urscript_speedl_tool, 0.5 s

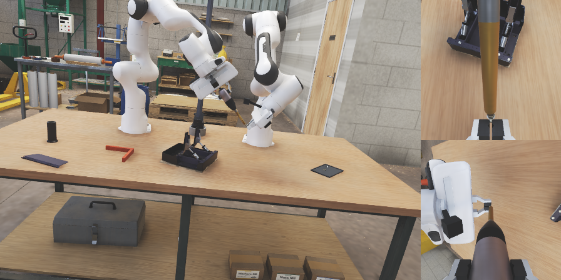R 79 202 1332, 66 75 -4, -75 66 2, 37. L 209 333 1329, -64 77 2, 4 0 100, 2. Camera 527, 3 30 95, 99 -10 0

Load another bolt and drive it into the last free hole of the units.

speedl(in_tool([-0.003, -0.002, 0.008, 0.00, 0.00, 0.00]), a=5) # right
rq_move(168) # right
speedl(in_tool([0.000, 0.000, 0.000, 0.00, 0.00, 0.00]), a=5) # left
rq_move(245) # left
